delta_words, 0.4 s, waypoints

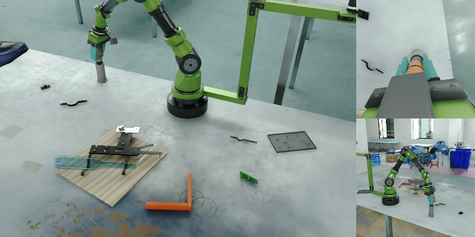R -366 658 1360, -27 95 15, 48 0 88, 35. Camera 787, 0 60 80, 100 0 0

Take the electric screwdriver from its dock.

R up 14 tipaway 0 close 35
